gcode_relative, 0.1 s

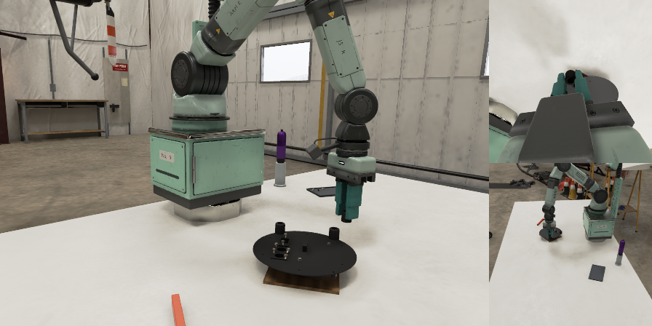R 404 76 850, 0 0 -100, 97 -26 0, 20. Camera 806 -572 1091, -74 65 -19, 66 75 2

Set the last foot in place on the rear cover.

G91 G1 X10.7 Y-19.4 Z-0.8 A0.2 B0.2 C0.5 S0.5
